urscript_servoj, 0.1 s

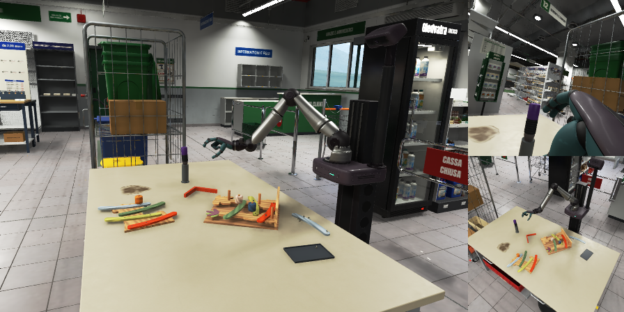R joints 59 53 20 93 -26 -49 25, 621 -410 194, 81 -10 -58, 42 -59 68, 71, tips 15 4 124, 23 90 125, 6 90 125, -10 40 66, -21 39 59. Torso joints 642. Base. Camera 1203 1310 573, -38 -90 -22, -92 39 3
servoj([1.0351, 0.9321, 0.3554, 1.6272, -0.4576, -0.8531, 0.4449])
rq_move(67)
set_thumb([0.015, 0.004, 0.124])
set_index([0.023, 0.090, 0.125])
set_middle([0.006, 0.090, 0.125])
set_ring([-0.010, 0.040, 0.066])
set_little([-0.021, 0.039, 0.059])
set_torso([0.642])
set_base([0.000, 0.000, 0.0000])

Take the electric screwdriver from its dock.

servoj([1.0442, 0.9505, 0.3954, 1.5641, -0.3643, -0.7350, 0.5421])
rq_move(68)
set_middle([0.006, 0.089, 0.125])
